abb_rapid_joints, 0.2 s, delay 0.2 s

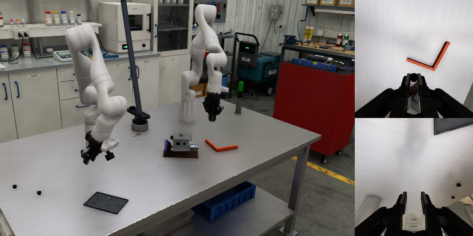R joints -30 40 -22 98 27 74 11, 370 -500 119, -47 -13 -87, 27 -96 -1, 30. L joints 13 19 -10 114 5 48 59, 400 200 165, 0 0 -100, 100 9 0, 14. Camera 1560 -1043 804, -71 61 -36, 64 77 4
T_ROB_R: MoveAbsJ [-30.2,40.3,-21.7,98.3,27.0,73.8,11.4], vmax, fine, tool0;
T_ROB_R: g_MoveTo 30.3;
T_ROB_L: MoveAbsJ [12.6,18.8,-10.5,113.8,4.8,47.8,59.1], vmax, fine, tool0;
T_ROB_L: g_MoveTo 14.2;

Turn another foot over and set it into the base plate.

T_ROB_R: MoveAbsJ [-38.2,43.5,-19.6,94.4,34.3,72.3,22.7], vmax, fine, tool0;
T_ROB_L: MoveAbsJ [24.4,22.9,-12.4,104.6,5.8,52.8,45.5], vmax, fine, tool0;
T_ROB_L: g_MoveTo 0.0;
